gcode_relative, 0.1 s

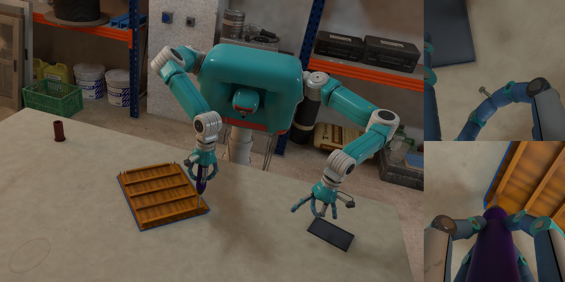R 542 -79 165, 0 2 -100, -94 -34 0, 29, tips 0 -21 122, 21 0 122, 0 22 122, -21 0 122. L 521 319 102, 9 -14 -99, 96 28 5, 0, tips 0 6 110, 82 0 119, 0 -5 111, -75 0 122. Base. Camera 1486 69 915, -84 -12 -53, -21 97 12

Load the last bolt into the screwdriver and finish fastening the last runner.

T1 G91 G1 X-0.9 Y-0.1 Z-0.5 A0.0 B0.0 C0.0 S14.1
T2 G91 G1 X-4.7 Y-20.8 Z5.3 A-0.3 B-2.1 C-8.9 S0.0
